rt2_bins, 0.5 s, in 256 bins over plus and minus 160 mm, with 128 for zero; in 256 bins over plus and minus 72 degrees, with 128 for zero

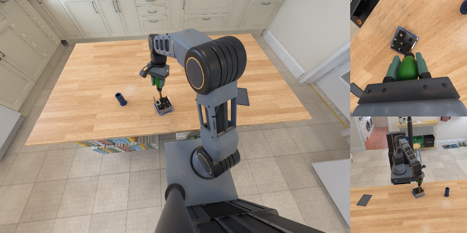R 459 199 185, -22 14 -97, 51 86 0, 34. Base. Camera 4 159 654, 47 -5 -88, -11 -99 0

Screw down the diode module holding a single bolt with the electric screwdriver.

0 128 128 128 128 128 128 255 128 128 128
